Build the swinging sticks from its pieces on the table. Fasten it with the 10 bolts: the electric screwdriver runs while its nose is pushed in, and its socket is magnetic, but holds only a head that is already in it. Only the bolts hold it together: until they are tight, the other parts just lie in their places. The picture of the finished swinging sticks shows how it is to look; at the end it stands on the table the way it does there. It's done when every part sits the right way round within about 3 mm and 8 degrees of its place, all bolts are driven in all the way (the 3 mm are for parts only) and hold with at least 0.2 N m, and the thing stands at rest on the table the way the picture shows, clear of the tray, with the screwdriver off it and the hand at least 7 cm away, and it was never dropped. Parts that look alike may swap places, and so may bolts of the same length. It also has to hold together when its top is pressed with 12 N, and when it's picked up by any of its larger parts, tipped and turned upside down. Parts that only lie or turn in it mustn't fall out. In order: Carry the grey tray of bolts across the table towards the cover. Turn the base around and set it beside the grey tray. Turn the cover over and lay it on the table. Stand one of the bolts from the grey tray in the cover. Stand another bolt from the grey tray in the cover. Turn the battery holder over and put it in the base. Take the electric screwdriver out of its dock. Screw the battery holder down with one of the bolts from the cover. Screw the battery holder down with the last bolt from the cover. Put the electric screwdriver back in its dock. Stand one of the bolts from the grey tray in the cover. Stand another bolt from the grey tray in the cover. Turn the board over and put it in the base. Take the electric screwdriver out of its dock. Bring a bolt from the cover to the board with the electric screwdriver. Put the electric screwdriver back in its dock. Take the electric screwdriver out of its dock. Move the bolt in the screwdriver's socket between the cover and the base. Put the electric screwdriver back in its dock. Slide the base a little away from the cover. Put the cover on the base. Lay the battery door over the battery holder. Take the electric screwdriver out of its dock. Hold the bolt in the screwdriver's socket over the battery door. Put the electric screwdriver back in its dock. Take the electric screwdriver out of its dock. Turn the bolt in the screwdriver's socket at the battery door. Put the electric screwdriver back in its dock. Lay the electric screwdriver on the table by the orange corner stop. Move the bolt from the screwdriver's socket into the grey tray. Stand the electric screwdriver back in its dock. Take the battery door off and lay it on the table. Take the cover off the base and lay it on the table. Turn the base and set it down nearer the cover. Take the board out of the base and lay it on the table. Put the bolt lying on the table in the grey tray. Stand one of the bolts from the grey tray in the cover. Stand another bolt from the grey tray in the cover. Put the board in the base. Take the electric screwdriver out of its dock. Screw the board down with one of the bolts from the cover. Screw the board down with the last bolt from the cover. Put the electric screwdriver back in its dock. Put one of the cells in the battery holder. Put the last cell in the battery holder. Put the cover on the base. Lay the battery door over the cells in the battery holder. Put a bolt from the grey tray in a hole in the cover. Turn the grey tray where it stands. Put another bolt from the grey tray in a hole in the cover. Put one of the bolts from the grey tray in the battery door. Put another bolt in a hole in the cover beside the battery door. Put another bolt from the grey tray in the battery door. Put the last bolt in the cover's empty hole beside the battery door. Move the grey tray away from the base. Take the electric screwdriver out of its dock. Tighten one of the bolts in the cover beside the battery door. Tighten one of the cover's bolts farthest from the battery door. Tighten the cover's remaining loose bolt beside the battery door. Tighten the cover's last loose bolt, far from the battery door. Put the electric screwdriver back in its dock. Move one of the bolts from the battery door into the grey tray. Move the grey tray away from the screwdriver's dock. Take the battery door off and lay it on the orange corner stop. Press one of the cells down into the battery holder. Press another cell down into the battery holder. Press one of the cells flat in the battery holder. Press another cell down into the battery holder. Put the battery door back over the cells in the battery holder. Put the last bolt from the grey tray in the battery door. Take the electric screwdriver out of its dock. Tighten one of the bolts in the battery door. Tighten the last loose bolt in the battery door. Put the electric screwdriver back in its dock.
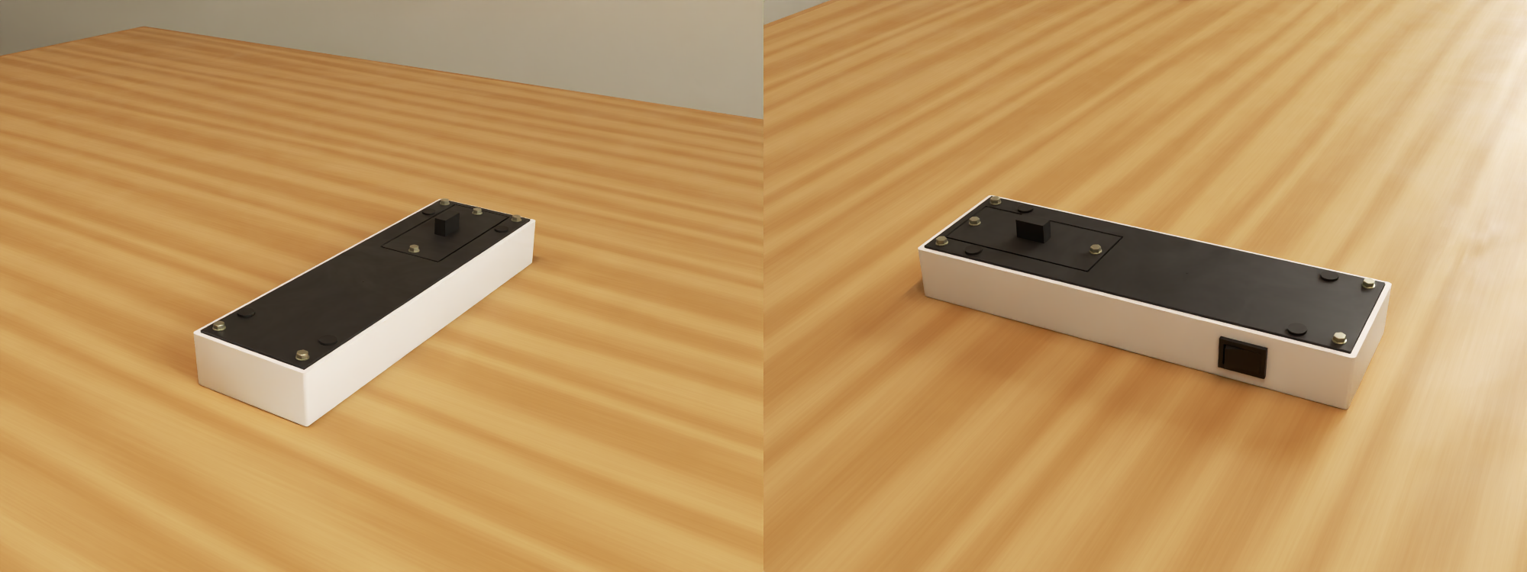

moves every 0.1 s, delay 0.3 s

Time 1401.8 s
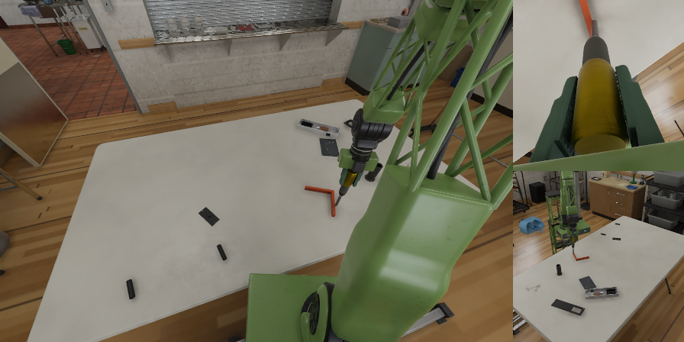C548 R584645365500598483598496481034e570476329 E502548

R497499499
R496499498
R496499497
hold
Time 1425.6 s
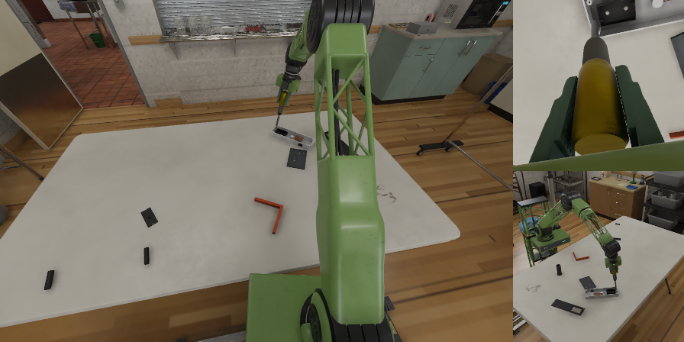C548 R532637497480598494584514447034e546525396 E502548

hold
hold
hold
hold
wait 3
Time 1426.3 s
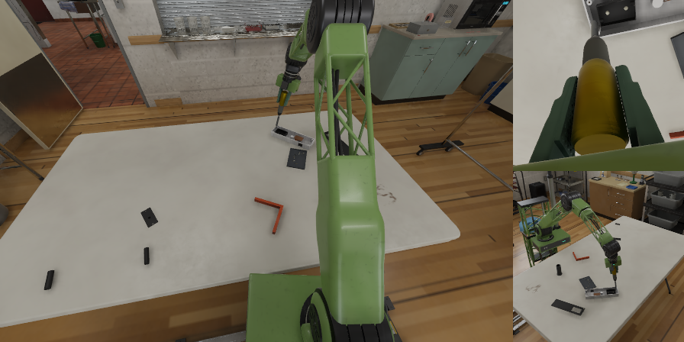C548 R532637497480598494584514447034e546525396 E502548

hold
hold
hold
hold
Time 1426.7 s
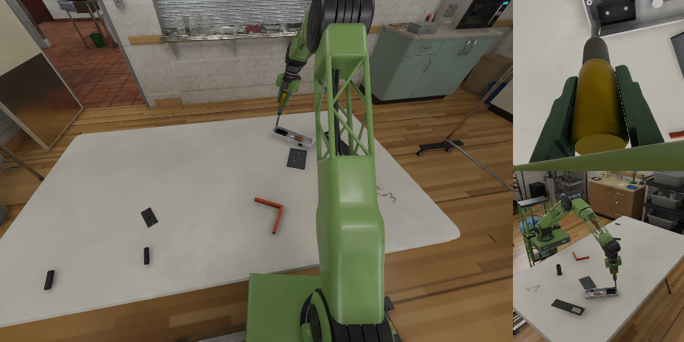C548 R532637497480598494584514447034e546525396 E502548

hold
hold
hold
hold
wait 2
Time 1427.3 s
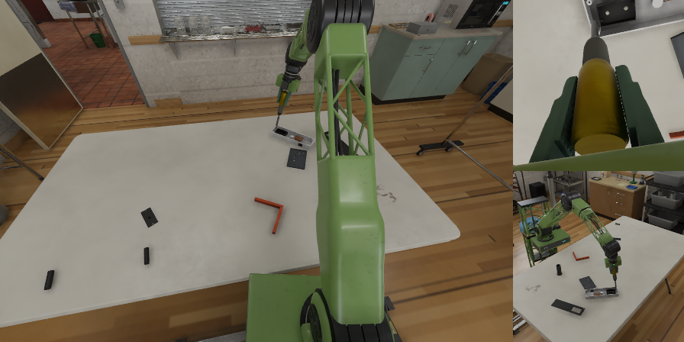C548 R532637497480598494584514447034e546525396 E502548

hold
hold
hold
hold
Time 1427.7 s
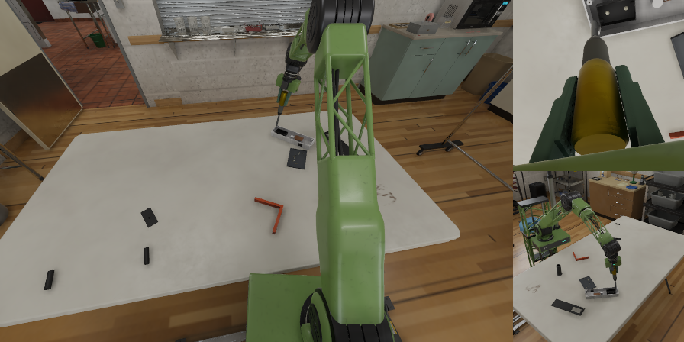C548 R532637497480598494584514447034e546525396 E502548

hold
hold
hold
hold
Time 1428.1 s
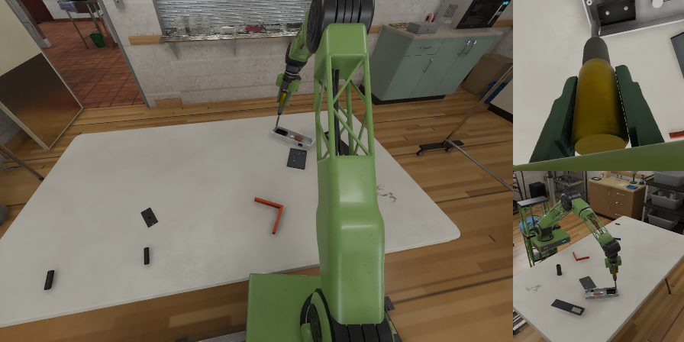C548 R532637497480598494584514447034e546525396 E502548

hold
hold
hold
hold
hold
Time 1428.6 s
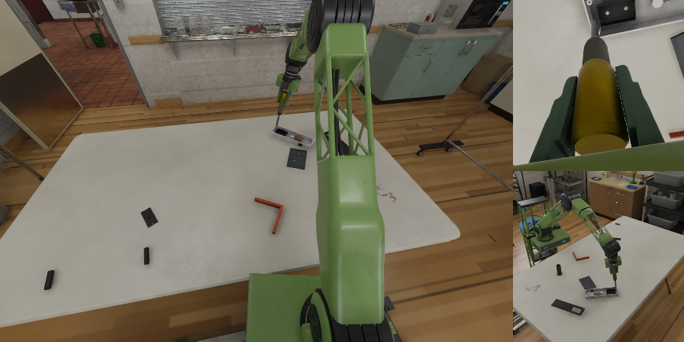C548 R532637497480598494584514447034e546525396 E502548

hold
hold
hold
hold
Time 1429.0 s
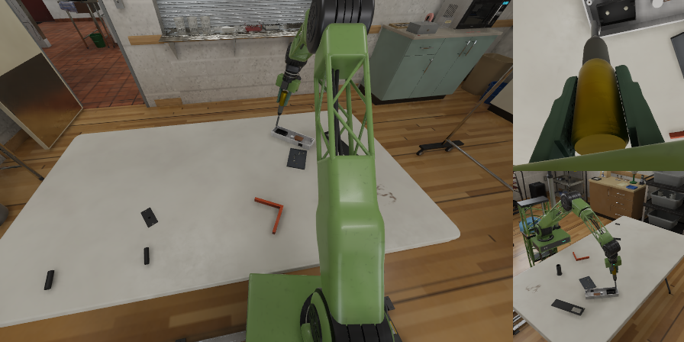C548 R532637497480598494584514447034e546525396 E502548

hold
hold
hold
hold
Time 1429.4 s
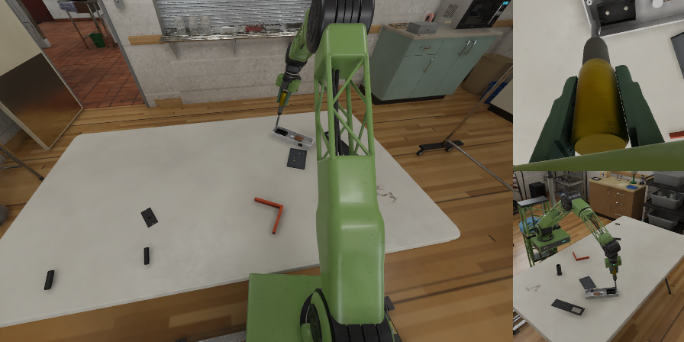C548 R532637497480598494584514447034e546525396 E502548

hold
hold
hold
hold
hold
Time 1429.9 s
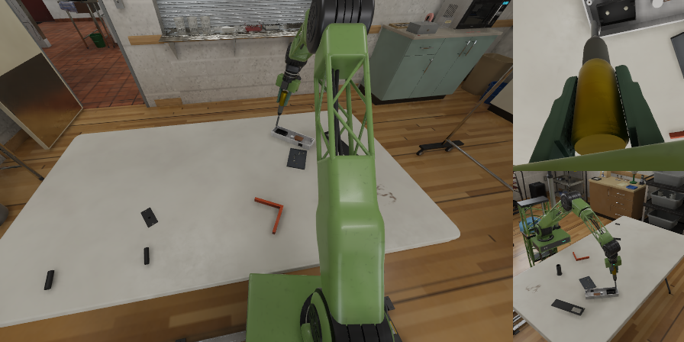C548 R532637497480598494584514447034e546525396 E502548

hold
hold
hold
hold
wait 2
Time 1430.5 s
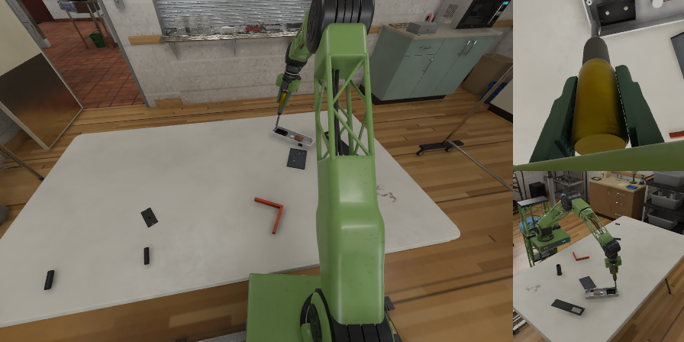C548 R532637497480598494584514447034e546525396 E502548

hold
hold
hold
hold
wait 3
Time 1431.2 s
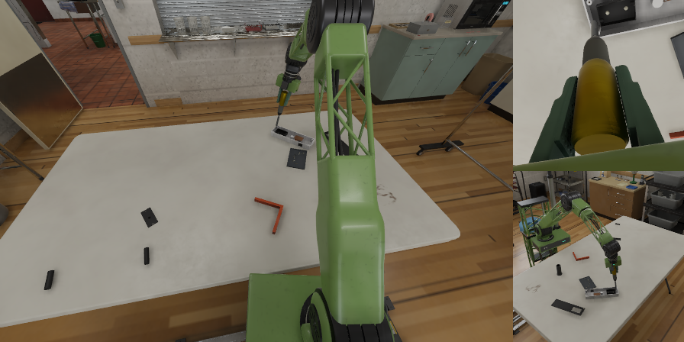C548 R532637497480598494584514447034e546525396 E502548

hold
hold
hold
hold
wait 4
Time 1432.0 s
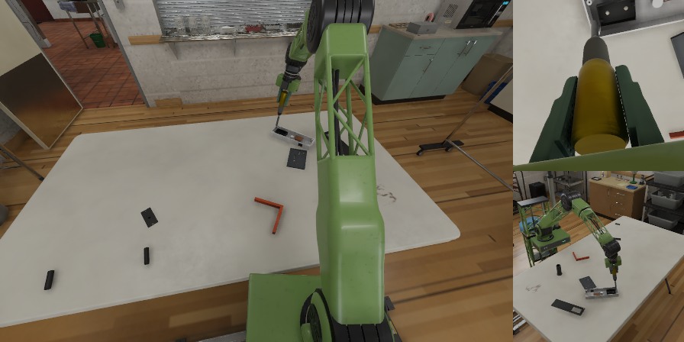C548 R532637497480598494584514447034e546525396 E502548

hold
hold
hold
hold
hold
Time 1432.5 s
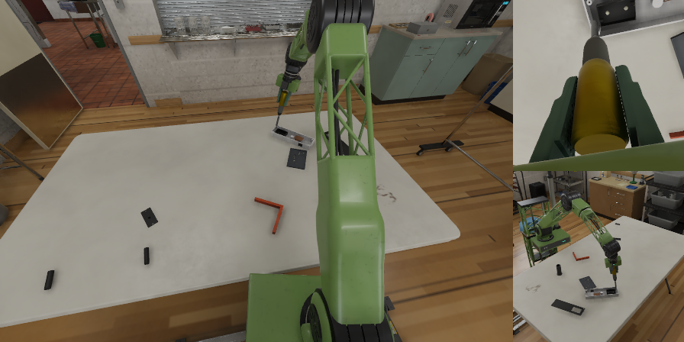C548 R532637497480598494584514447034e546525396 E502548

hold
hold
hold
hold
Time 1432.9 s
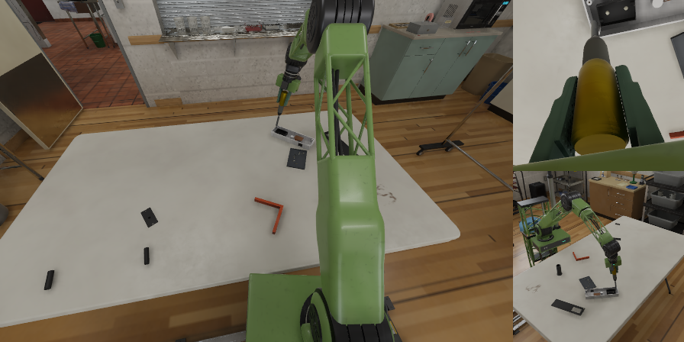C548 R532637497480598494584514447034e546525396 E502548

hold
hold
hold
hold
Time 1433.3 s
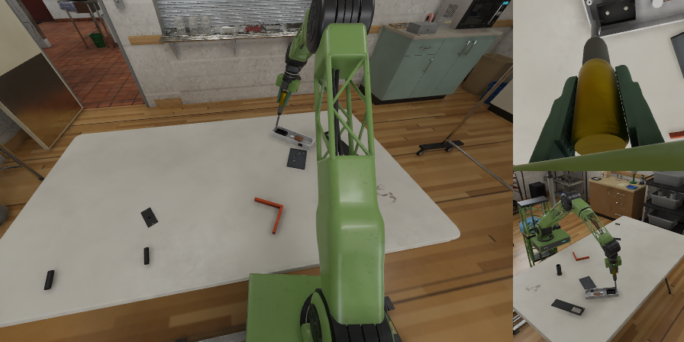C548 R532637497480598494584514447034e546525396 E502548

hold
hold
hold
hold
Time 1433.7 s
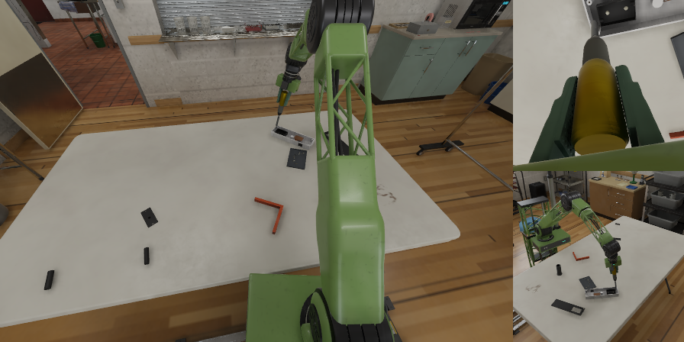C548 R532637497480598494584514447034e546525396 E502548

hold
hold
R501500499501500501500
R502502498501500502500
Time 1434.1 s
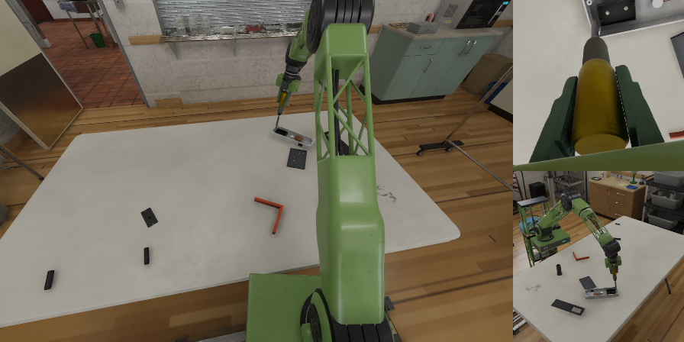C548 R532637497480598494584514447034e546525396 E502548

R503503498502500503500
R503504499502500503500
R504502498502500503500
R503503498502500503500
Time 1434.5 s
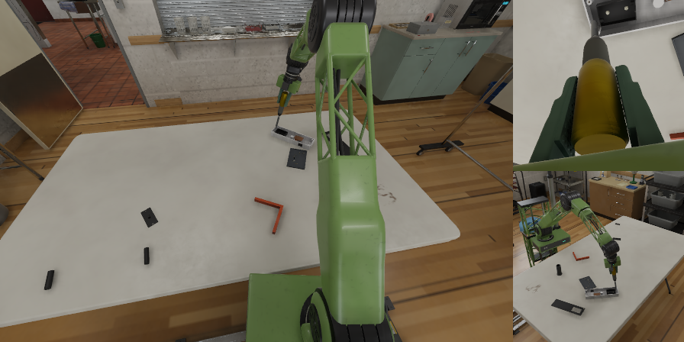C548 R533638497478597495583516447034e547525395 E502548

R503502498
R502501498501500502500
R502502498502500503500
R503502499502500503500
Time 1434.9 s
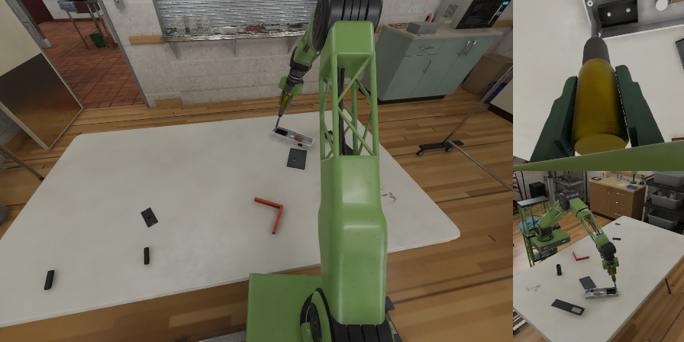C548 R534640496474597498583521448034e549524395 E502548

R502503499502500503500
R502503499502500503500
hold
R501500500500500501500
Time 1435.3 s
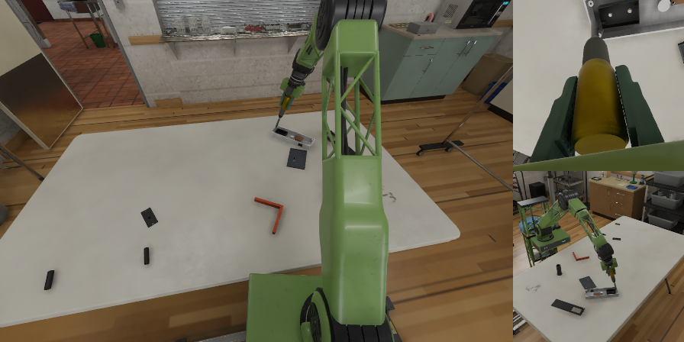C548 R535641496470595500582525449034e551523394 E502548

hold
hold
hold
hold
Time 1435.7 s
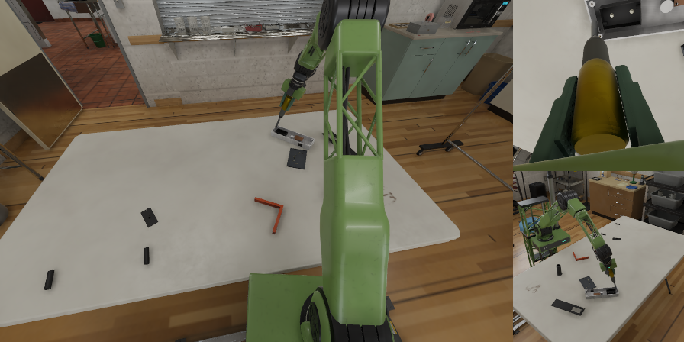C548 R536642495468595501581528449034e553523394 E502548

hold
hold
hold
hold
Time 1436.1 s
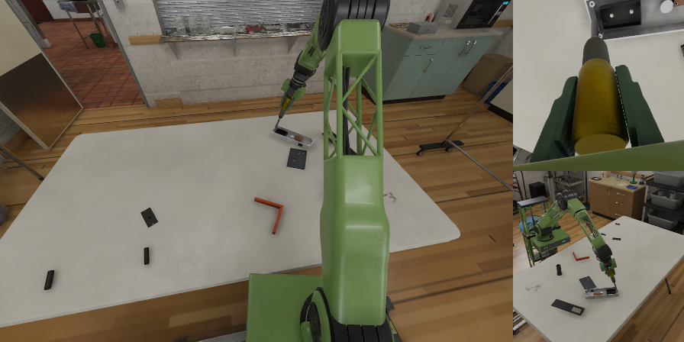C548 R536642495468595501581528449034e553523394 E502548

hold
hold
hold
hold
hold
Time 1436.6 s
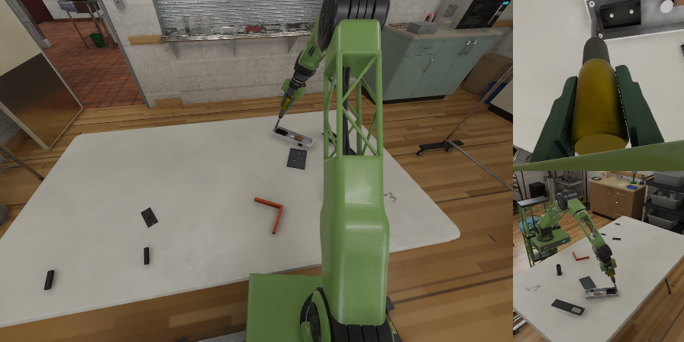C548 R536642495468595501581528449034e553523394 E502548

hold
hold
hold
hold
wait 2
